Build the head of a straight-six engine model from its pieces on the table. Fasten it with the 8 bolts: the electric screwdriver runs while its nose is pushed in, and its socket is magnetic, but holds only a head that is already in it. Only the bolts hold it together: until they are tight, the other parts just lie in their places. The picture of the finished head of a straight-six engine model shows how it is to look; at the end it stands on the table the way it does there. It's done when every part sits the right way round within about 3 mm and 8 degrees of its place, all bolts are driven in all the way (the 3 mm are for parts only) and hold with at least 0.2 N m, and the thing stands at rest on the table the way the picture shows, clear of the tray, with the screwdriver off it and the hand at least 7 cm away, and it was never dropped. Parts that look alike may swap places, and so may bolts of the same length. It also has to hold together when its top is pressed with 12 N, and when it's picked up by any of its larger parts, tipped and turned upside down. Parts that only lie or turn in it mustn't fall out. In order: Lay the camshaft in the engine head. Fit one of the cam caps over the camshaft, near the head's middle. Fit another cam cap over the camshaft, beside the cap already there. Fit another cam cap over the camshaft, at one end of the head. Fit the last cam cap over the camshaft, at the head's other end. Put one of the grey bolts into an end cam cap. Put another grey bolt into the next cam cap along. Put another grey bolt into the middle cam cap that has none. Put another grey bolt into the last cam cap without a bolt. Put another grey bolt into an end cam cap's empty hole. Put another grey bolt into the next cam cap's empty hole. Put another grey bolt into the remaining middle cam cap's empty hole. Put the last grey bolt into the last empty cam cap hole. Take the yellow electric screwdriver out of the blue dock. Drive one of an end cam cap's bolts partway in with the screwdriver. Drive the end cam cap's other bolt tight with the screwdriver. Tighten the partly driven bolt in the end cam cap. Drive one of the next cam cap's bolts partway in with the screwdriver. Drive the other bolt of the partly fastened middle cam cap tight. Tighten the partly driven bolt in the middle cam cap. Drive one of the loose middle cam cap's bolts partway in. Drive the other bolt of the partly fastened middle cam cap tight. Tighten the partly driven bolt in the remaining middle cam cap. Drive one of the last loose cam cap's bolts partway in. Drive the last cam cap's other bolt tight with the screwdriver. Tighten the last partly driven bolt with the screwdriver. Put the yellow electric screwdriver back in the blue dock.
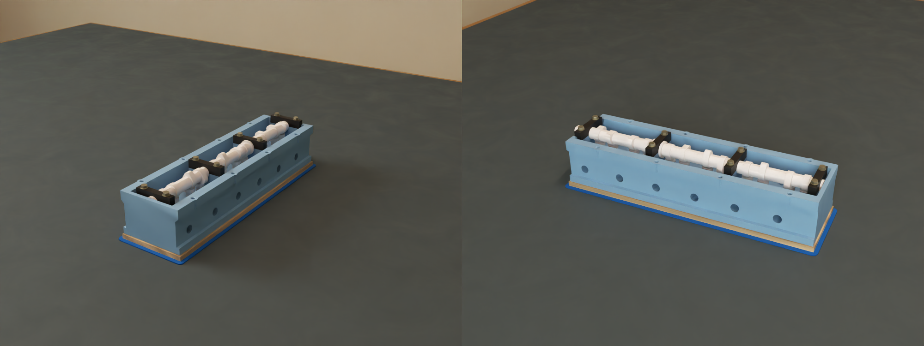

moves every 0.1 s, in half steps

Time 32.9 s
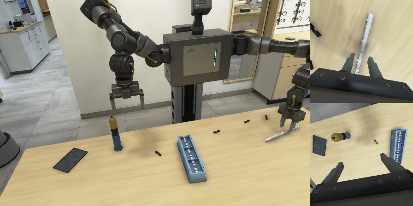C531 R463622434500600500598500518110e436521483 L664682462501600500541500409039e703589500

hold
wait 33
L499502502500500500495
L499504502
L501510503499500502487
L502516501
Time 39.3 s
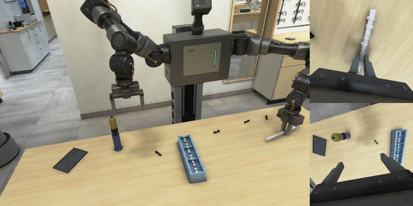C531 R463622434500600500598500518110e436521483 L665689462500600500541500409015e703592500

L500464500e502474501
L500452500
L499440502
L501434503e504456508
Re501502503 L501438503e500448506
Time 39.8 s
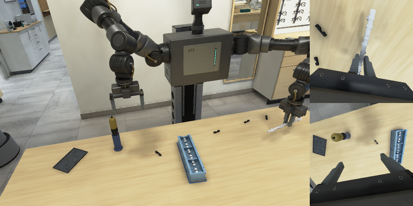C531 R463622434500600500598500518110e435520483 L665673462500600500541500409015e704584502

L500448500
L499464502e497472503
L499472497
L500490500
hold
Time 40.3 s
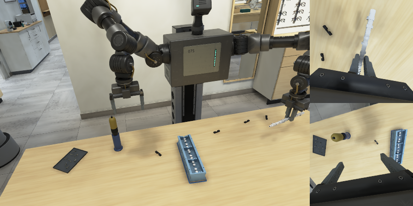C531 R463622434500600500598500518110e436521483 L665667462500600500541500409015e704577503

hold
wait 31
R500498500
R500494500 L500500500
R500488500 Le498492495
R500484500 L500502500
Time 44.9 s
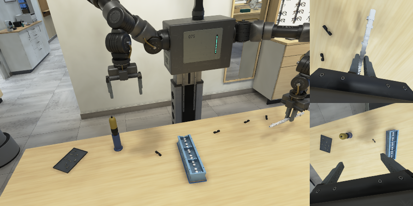C531 R463601434500600500598500518110e436502483 L665667462500600500541500409015e703567499

R499456502e498454499
R499456502e500456500
R500458500e500458500
R500460500e501460498
R500464500e501464498
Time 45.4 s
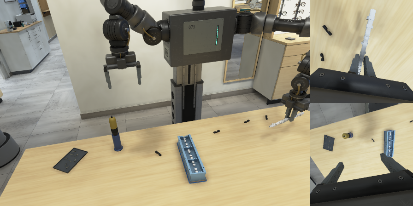C531 R463590434500600500598500518110e436490483 L665667462500600500541500409015e701563496

R500470500e500468500 L500498500
R500472500e500472500
R500476500
R500482500e500482500
R500486500
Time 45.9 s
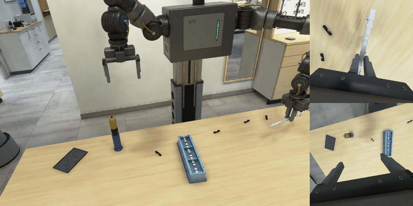C531 R463584434500600500598500518110e436484484 L665667462500600500541500409015e700560495

R500490500 L500496500
hold
hold
hold
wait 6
B501500498
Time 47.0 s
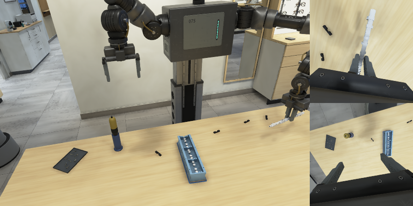C531 R463583434500600500598500518110e436483484 L665667462500600500541500409015e700560495

R494500506500502500500 L494500494500502500500 B503500488
R476500519500506500500 L481500476500506500500 B508500471
R456502533500510500500 L464500458500510500500 B513499453
R444504544500514500500 L450498449501514498500 B516499441
R449504543501512498500 L450498455501512498500 B518499436
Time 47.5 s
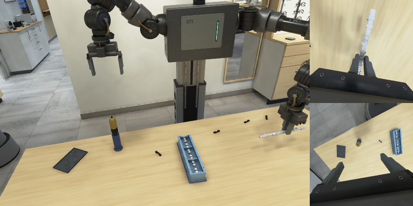C531 R440583452500600500600500495110e424484502 L643667433500600500519500402015e687560465

R470502532501508498500 L466498475501508498500 B518499439
L489498494 B516499445
R513496494501498503500 L514500507499498502500 B511499457
R525494473501494503500 L536500519499492502500 B507500473
R534496452499490502500 L551500531499488502500
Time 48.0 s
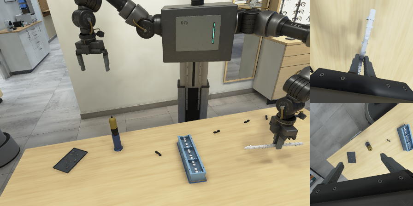C531 R427583463500600500598500480110e417485521 L625667415500600500505500400015e668561435

R537498443500486500500 L556500534499488502500
R531500454500488500500 L547500529500490500500e540492531
R520498473 L528500518500494500500
R507500487498498499500 L509498510
L502500505501498498500
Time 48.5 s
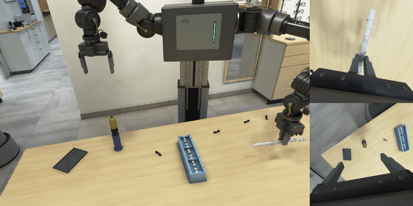C531 R433583455500600500599500487110e421482509 L633667420500600500511500401015e677560441

R498500499
hold
hold
hold
hold
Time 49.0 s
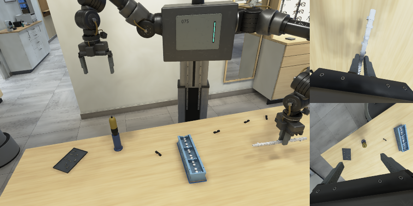C531 R433583454500600500599500487110e421482510 L634667420500600500512500401015e677560441

hold
hold
hold
hold
hold
hold
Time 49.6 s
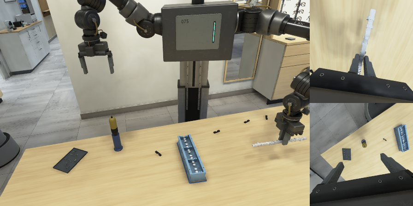C531 R433583454500600500599500487110e421482510 L633667421500600500512500401015e677560441

hold
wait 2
L500496500
L500490500
L500482500
L500476500
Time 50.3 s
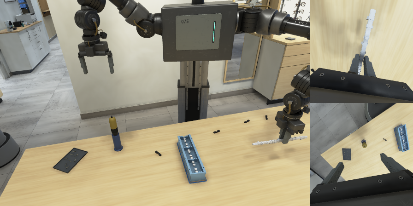C531 R433583454500600500599500487110e421482510 L633664420500600500512500401015e677559441

L492472499500504500500
L480472502500508500500
L465476503500514500500
L453482502500522500500
L434492502500530500500
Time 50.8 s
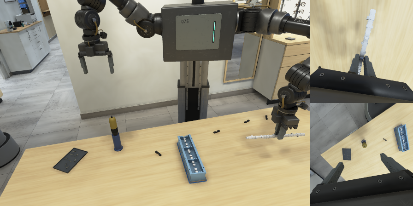C531 R433583455500600500599500487110e421482510 L625658421500600500499500400015e674556438

L419500501502534501500
L412506503502538501500e422504451
L408508502500540500500
L406510501500542500500
L404512500500542500500
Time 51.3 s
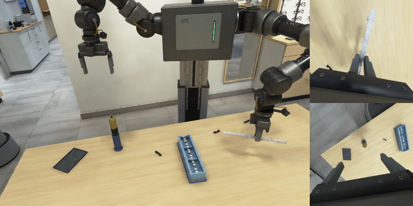C531 R433583454500600500599500487110e421482509 L602661421501600501464501407015e654558426

L404510500499542502500
L403508500499542502500e404508471
L404508500500542500500
L406508501500542500500
L404506500499542502500
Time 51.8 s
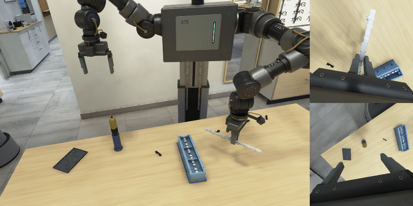C531 R433583454500600500599500487110e421483510 L576663421501600501431501428015e630560419

L406506501499542502500
L404504502500542500500e399500498
L403506504498540499500
L401506503497542501500
L406510503499542502500
